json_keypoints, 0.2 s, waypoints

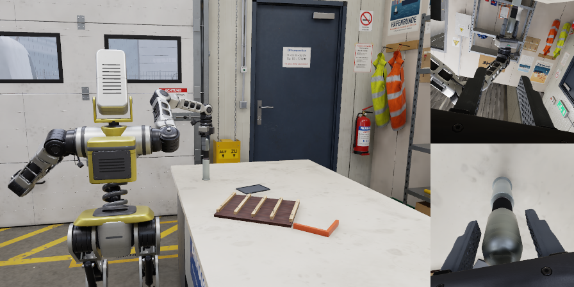R 436 -452 946, 0 0 -100, 87 -50 0, 56. L 399 73 971, 0 -100 1, 100 0 0, 40. Base. Camera -1422 -129 1301, 97 -19 -17, -20 -98 0
{"right": {"points": [436.2, -451.6, 1065.9, 403.1, -433.1, 945.9, 469.0, -471.2, 945.9]}, "left": {"points": [399.8, 192.5, 969.3, 429.3, 72.5, 970.8, 369.6, 72.6, 970.8]}, "base": [0.0, 0.0, 0.000]}

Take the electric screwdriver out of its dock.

{"right": {"points": [435.9, -451.5, 1062.9, 403.0, -433.1, 942.9, 468.9, -471.1, 943.0]}, "left": {"points": [399.7, 192.6, 969.5, 429.2, 72.5, 970.9, 369.6, 72.7, 970.9]}}
